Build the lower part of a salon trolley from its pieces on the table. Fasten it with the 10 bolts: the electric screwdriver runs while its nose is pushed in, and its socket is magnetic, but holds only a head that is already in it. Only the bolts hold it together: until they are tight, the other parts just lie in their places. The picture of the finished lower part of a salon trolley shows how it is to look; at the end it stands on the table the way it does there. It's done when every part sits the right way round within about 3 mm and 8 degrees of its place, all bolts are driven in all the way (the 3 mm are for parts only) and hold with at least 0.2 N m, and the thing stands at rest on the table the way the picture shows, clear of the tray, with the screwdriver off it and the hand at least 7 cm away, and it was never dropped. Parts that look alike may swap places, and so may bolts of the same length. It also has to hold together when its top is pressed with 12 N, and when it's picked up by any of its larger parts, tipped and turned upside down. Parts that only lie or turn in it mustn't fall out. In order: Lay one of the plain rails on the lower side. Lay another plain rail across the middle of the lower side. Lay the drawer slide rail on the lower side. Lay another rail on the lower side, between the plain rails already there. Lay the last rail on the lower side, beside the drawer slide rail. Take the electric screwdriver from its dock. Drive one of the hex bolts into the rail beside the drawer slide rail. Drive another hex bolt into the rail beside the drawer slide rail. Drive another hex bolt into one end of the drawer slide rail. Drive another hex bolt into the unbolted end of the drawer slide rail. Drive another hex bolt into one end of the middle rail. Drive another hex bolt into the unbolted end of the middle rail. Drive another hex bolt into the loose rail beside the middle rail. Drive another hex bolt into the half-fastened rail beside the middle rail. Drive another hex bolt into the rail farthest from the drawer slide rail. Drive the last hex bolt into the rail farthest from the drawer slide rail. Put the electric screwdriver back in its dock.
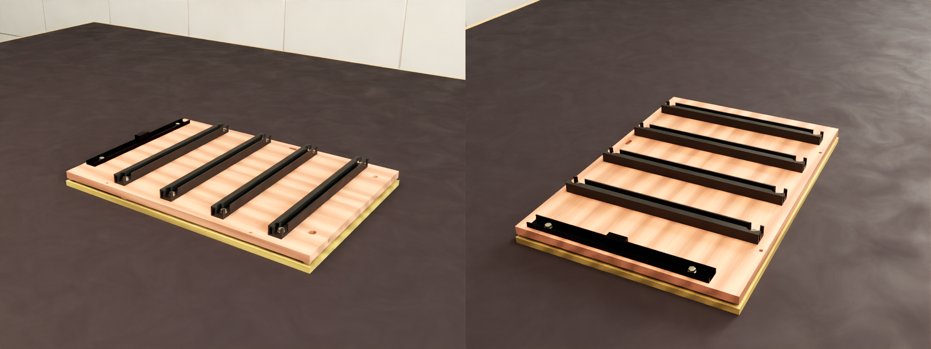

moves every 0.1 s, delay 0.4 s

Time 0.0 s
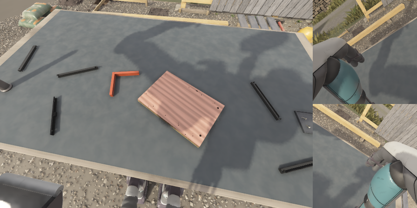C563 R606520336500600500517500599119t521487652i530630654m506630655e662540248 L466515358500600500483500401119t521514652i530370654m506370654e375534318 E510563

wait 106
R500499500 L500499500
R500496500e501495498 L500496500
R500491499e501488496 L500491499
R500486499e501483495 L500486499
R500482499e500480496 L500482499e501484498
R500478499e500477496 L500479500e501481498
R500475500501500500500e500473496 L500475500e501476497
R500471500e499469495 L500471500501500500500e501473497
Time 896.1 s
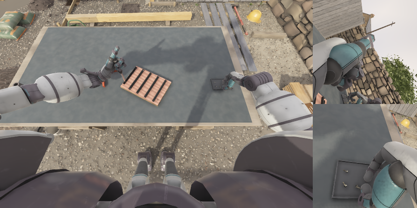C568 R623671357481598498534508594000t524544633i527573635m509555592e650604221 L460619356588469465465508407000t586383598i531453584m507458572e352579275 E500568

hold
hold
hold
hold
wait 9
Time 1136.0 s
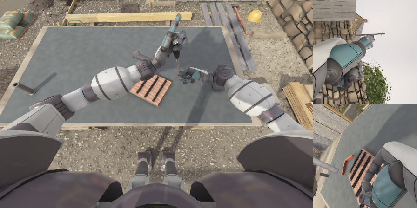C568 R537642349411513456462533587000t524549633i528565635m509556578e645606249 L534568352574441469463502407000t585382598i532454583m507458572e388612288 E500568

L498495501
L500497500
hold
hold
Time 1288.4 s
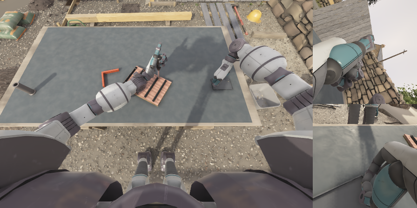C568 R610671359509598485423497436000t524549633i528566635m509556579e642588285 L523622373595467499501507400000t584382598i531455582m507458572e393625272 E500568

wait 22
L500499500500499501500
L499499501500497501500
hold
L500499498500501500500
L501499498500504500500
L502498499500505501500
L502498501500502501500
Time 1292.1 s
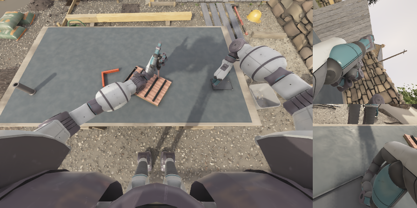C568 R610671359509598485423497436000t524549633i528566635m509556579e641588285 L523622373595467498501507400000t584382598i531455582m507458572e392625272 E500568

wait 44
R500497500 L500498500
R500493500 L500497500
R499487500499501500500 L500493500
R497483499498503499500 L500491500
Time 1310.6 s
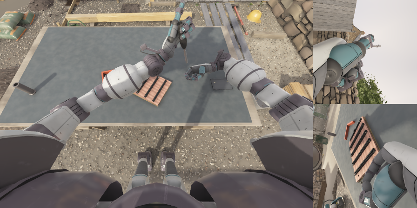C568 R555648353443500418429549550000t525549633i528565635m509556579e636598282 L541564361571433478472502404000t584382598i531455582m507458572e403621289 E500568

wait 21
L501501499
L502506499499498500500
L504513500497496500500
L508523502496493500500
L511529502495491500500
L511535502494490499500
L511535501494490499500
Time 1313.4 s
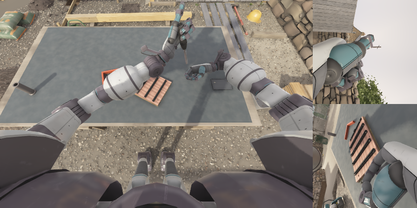C568 R555648353443500418429550550000t525549633i528565635m509556579e636598282 L542567361572433481475500403000t584382598i531455582m507458572e405624285 E500568

L511532499495492500500
L509526498496495500500
L507518498498497500500
R500500500 L505512498
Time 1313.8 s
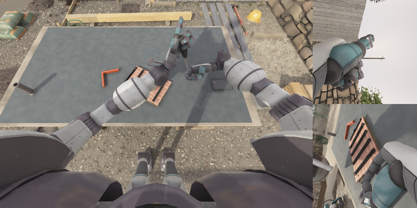C568 R555648353443500418429549550000t525549633i528565635m509556579e636598282 L546579363573431494486494401000t584382598i531455582m507458572e415634275 E500568

L503506498
L502503499
L501501499
R500499500
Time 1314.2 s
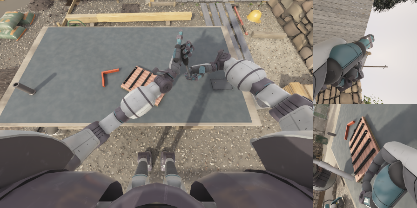C568 R555648353443500418429549550000t525549633i528565635m509556579e636598282 L549589363573431502493490401000t584382598i531455582m507458572e424641264 E500568

L500500500
hold
hold
hold
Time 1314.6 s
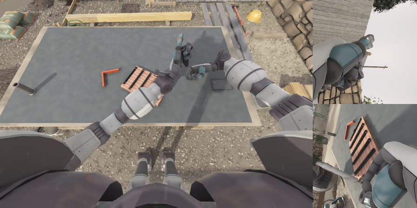C568 R555648353443500418429549550000t525549633i528565635m509556579e636598282 L550591362572431502493490401000t584382598i531455582m507458572e425641264 E500568

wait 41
L502501499
L503503498499499501500
L502503499
L501501499
L501500500
L501501499
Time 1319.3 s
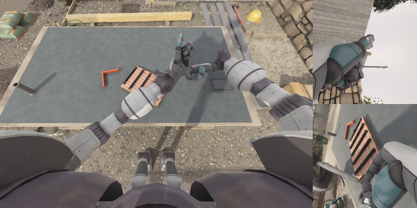C568 R555648353443500418429549550000t525549633i528565635m509556579e636598282 L550591362573431502493490401000t584382598i531455582m507458572e425641264 E500568

L501501499
L501501499
L501501499
L501501499500500500500
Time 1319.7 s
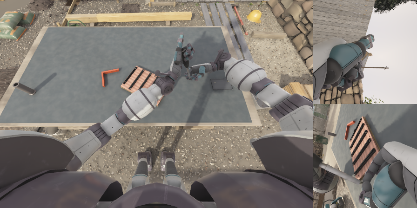C568 R555648353443500418429549550000t525549633i528565635m509556579e636598282 L551592362573432503494489401000t584382598i531455582m507458572e426642263 E500568

hold
hold
hold
hold
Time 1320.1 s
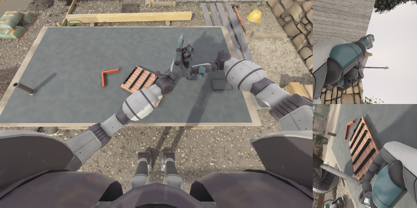C568 R556648353443500418429549550000t525549633i528565635m509556579e636598282 L551593361573432503494489401000t584382598i531455582m507458572e426642262 E500568

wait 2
L499498500
L499496500
L498494501
L497494501
L497494501
L498494501
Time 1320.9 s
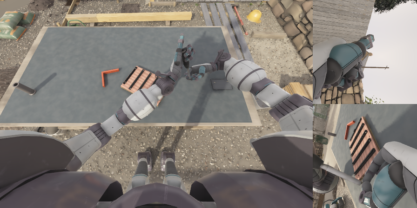C568 R555648353443500418429549550000t525549633i528565635m509556579e636598282 L551593361573432503494489401000t584382598i531455582m507458572e426642262 E500568

L499495501
R500501500
hold
hold
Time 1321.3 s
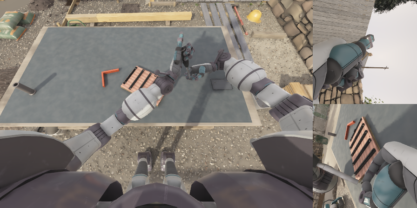C568 R555648353443500418429549550000t525549633i528565635m509556579e636598282 L550591362573432503494489401000t584382598i531455582m507458572e425642262 E500568

hold
hold
hold
hold
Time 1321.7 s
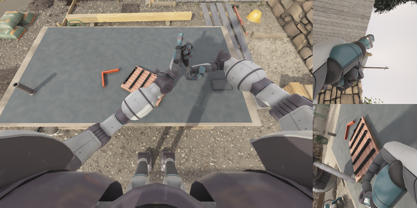C568 R555648353443500418429549550000t525549633i528565635m509556579e636598282 L550590362573431503494489401000t584382598i531455582m507458572e426642262 E500568

Ri500498499
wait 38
Rt500504498
hold
hold
hold
hold
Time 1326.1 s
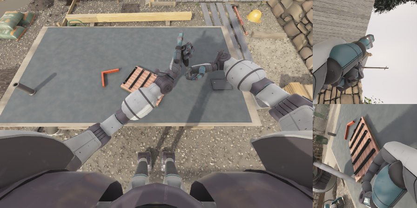C568 R555648353443500418429549550000t525549633i528565635m509556579e636598282 L550590362573431503494489401000t584382598i531455582m507458572e426642262 E500568

L501500500
L502502500500499500500
L503505501
L503506501499498501500
R500499500 L502505502499498501500
L502504500
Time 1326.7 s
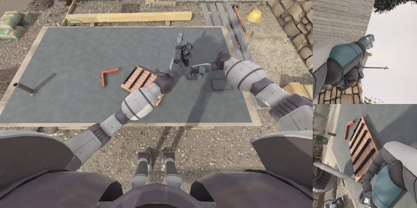C568 R555648353443500418429549550000t524549633i528565635m509556579e636598282 L550590362573431503494489401000t584382598i531455582m507458572e426642262 E500568

hold
L500501500
L500501500
hold
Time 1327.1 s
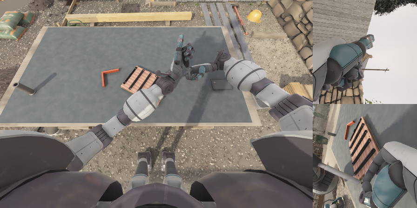C568 R555648353443500418429549550000t524549633i528565635m509556579e636598282 L551592363573432505496488401000t584382598i531455582m507458572e428643261 E500568

L501501499
hold
hold
hold
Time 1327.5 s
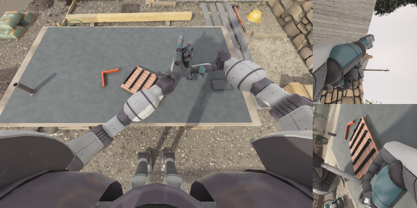C568 R555648353443500418429549550000t524549633i528565635m509556579e636598282 L551593363573432506496488401000t584382598i531455582m507458572e428643260 E500568

Rt501504498 L500500501
hold
hold
hold
L500499499
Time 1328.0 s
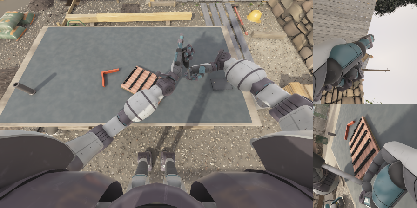C568 R555648353443500418429549550000t524549633i528565635m509556579e636598282 L551593363573432506496488401000t584382598i531455582m507458572e428643260 E500568

L499497500
L499496500
L498494501
L497493501
L497493502
Ri501497498 L498494501
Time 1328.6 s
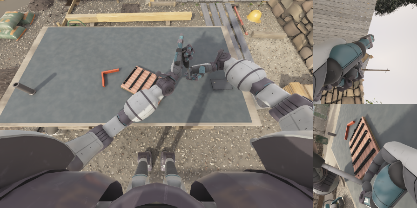C568 R555648353443500418429549550000t524549633i528565635m509556579e636598282 L551593363573432506496488401000t584382598i531455582m507458572e428643260 E500568

hold
hold
hold
L500499500
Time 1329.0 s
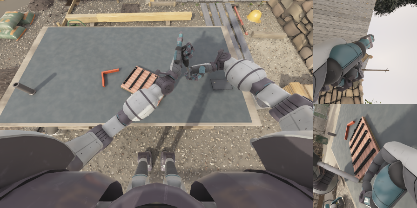C568 R555648353443500418429549550000t525550633i528565635m509556579e636598282 L550591363573432505496488401000t584382598i531455582m507458572e428643261 E500568

hold
hold
hold
hold
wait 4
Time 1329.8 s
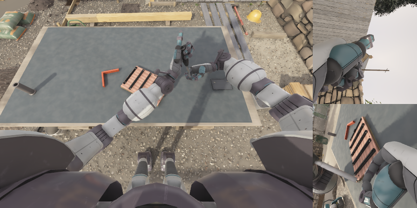C568 R555648353443500418429549550000t525550633i528564634m509556579e636598282 L550590363573432505496488401000t584382598i531455582m507458572e428643260 E500568

hold
hold
hold
hold
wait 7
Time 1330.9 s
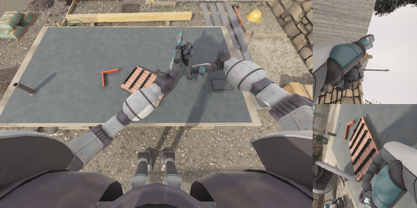C568 R555648353443500418429549550000t525550633i528564634m509556579e636598282 L550590363573432505496488401000t584382598i531455582m507458572e428643260 E500568

hold
hold
hold
hold
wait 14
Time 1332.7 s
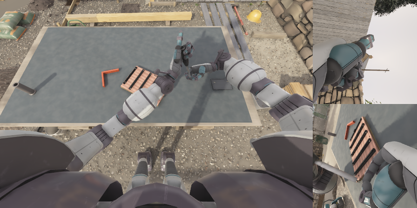C568 R555648353443500418429549550000t525550633i528564634m509556579e636598282 L550590363573432505496488401000t584382598i531455582m507458572e428643260 E500568

hold
hold
hold
hold
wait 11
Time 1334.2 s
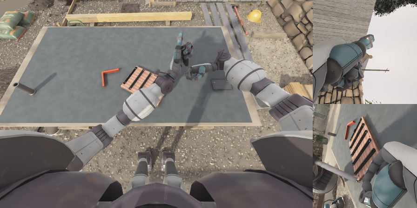C568 R555648353443500418429549550000t525550633i528564634m509556579e636598282 L550590363573432505496488401000t584382598i531455582m507458572e428643260 E500568

hold
hold
hold
hold
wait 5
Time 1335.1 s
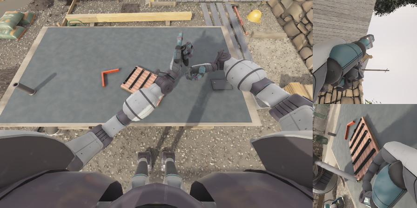C568 R555648353443500418429549550000t525550633i528564634m509556579e636598282 L550590363573432505496488401000t584382598i531455582m507458572e428643260 E500568

hold
hold
hold
hold
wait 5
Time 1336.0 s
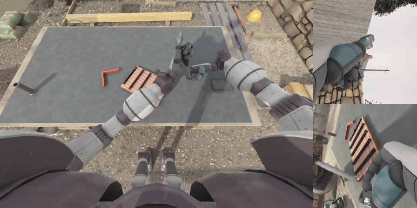C568 R555648353443500418429549550000t525550633i528564634m509556579e636598282 L550590363573432505496488401000t584382598i531455582m507458572e428643260 E500568

hold
hold
hold
hold
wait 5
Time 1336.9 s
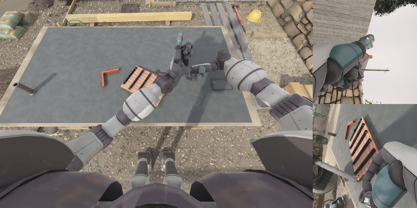C568 R555648353443500418429549550000t525550633i528564634m509556579e636598282 L550590363573432505496488401000t584382598i531455582m507458572e428643260 E500568

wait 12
R501501501 L499499500
R503501504 L498498501
R506500508 L496497499500501501500
R509499512501500499500 L492497495501502502500
R511498514504500497500 L485499491502503503500
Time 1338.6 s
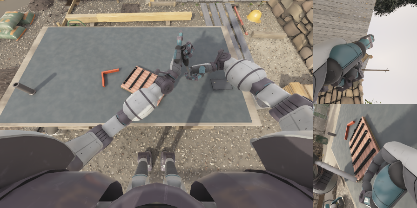C568 R556648353443500418429549550000t525550633i528564634m509556579e636598283 L550590363573432505496488401000t584382598i531455582m507458572e428643260 E500568

R511496514507500495500 L478500486503505504500
R511493511509500493500 L474501483504506505500
R510492506512500491500 L475503482505507505500
R510492503514500490500 L476505481505508506500
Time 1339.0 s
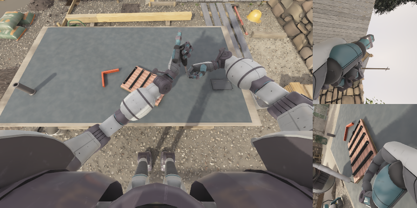C568 R559648358443503418430550551000t525550633i529564634m509556579e634597285 L546589361574433503494489401000t584382598i531455582m507458572e421641261 E500568

R509491503515500490500 L476505481505508506500
R509491503515500490500e520479490 L474507482505507505500
R509491502515500490500 L474508483505507505500
R508490501515500489500 L474508484505508505500
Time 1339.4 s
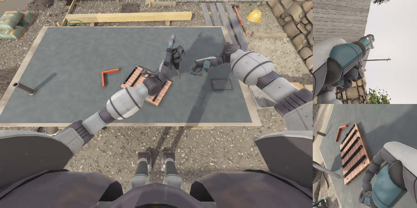C568 R564646361445523420435549559000t525550633i529564634m509556579e640591284 L536591353579439492486494401000t584382598i531455582m507458572e400632266 E500568

R508491501515500489500 L474508483505508506500
R508491502515500490500 L474508482505508506500
R508492501515500490500 L474508481505508505500
R508492501515500490500 L475509482506508505500
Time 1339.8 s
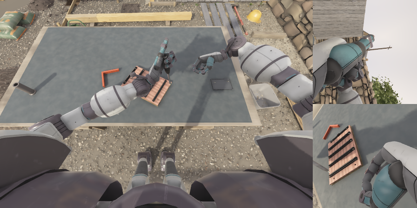C568 R568643363451548428442544569000t525550633i529564634m509556579e648583280 L525595345582445481476499403000t584382598i531455582m507458572e382619270 E500568

R508492501515500490500 L475510483506507506500
R508492502515500490500 L476511484505507506500
R508492502515500490500 L476513484505507505500
R507492501515501490500 L476515485505507505500
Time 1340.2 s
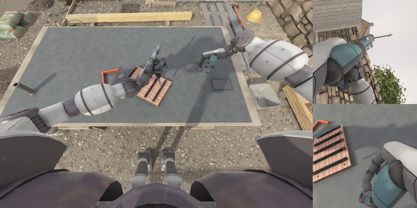C568 R571641364460570441448536578000t525550633i529564634m509556579e654576274 L514599337583453469467503406000t584382598i531455582m507458572e368605272 E500568

R507493500515501489500 L477516486504507505500
R508494500515500489500 L480515487504507504500
R509494500515500490500 L486515490503505503500
R508494500515500490500 L492515493502503503500
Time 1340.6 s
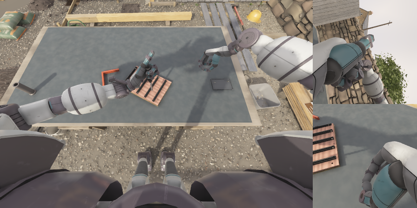C568 R575638365471586458453525585000t525550633i529564634m509556579e660570268 L504605330583461459458506409000t584382598i531455582m507458572e359595271 E500568

R508494501515500490500 L496515496502502502500
R507494501514500490500 L499514498
R507495500512500491500 L500512499
R505496500510500493500e505491492 L501509500
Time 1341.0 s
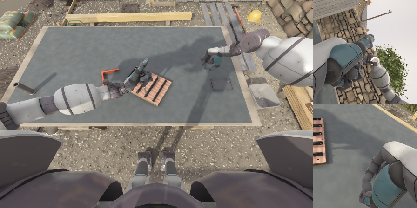C568 R579636367486597479456513589000t525550633i529564634m509556579e664564262 L498611325582466453452507412000t584382598i531455582m507458572e356591270 E500568

R504497500507500496500 L501506500
R502499500503500498500
R501500500501500499500
L500500501
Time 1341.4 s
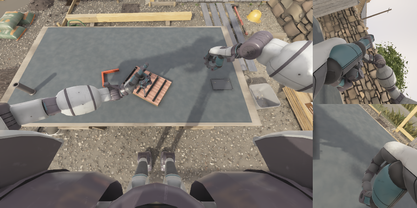C568 R583634368498600497457502590000t525550633i529564634m509556579e667561258 L497617324581467452452508413000t584382598i531455582m507458572e357592271 E500568

hold
hold
hold
hold
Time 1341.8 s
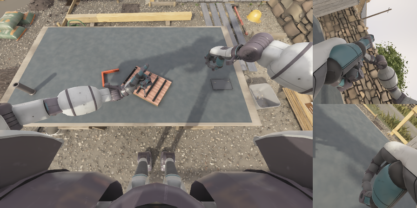C568 R583634368500600500457500590000t525550633i529564634m509556579e667560257 L497618324581467452451508413000t584382598i531455582m507458572e358593271 E500568

hold
hold
hold
hold
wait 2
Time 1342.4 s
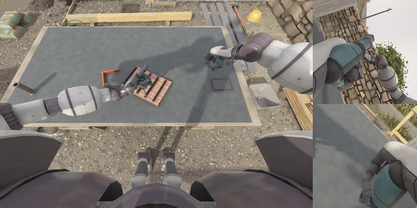C568 R583634368500600500457500590000t525550633i529564634m509556579e667560257 L497618325581467452451508413000t584382598i531455582m507458572e358593271 E500568

hold
hold
hold
hold
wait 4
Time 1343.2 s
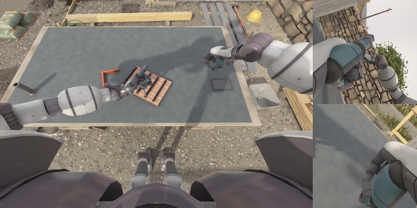C568 R583634368500600500457500590000t525550633i529564634m509556579e667560257 L497618325581467452451508413000t584382598i531455582m507458572e358593271 E500568

hold
hold
hold
hold
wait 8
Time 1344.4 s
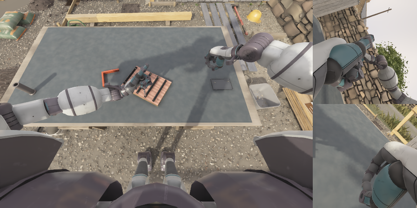C568 R583634368500600500457500590000t525550633i529564634m509556579e667560257 L497618325581467452451508413000t584382598i531455582m507458572e358593271 E500568

hold
hold
hold
hold
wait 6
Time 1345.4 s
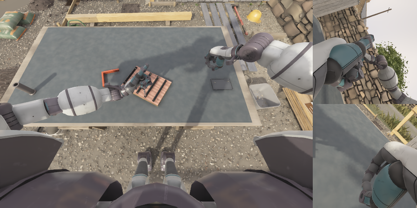C568 R583634368500600500457500590000t525550633i529564634m509556579e667560257 L497618325581467452451508413000t584382598i531455582m507458572e358593271 E500568

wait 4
L501500499
L502502499
L502503499
L501503499
L500502499
L500502500
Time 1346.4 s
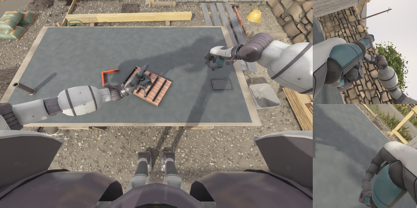C568 R583634368500600500457500590000t525550633i529564634m509556579e667560257 L498618324581467452451508413000t584382598i531455582m507458572e358593271 E500568

hold
L500501500
L500502500
L500502500
